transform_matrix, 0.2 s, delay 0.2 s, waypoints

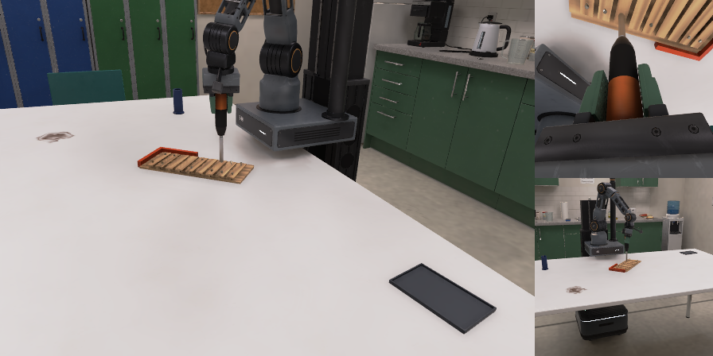R 335 163 184, -4 -15 -99, 97 -26 0, 33. Base. Camera 726 1208 469, -42 -81 -41, -89 45 3
matrix: 0.255 0.966 -0.040 0.335 0.954 -0.258 -0.149 0.163 -0.155 0.000 -0.988 0.184; gripper: 0.033
base: 0.000 0.000 0.000

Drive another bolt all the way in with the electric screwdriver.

matrix: 0.254 0.966 -0.045 0.335 0.955 -0.258 -0.144 0.163 -0.151 -0.006 -0.989 0.176; gripper: 0.000
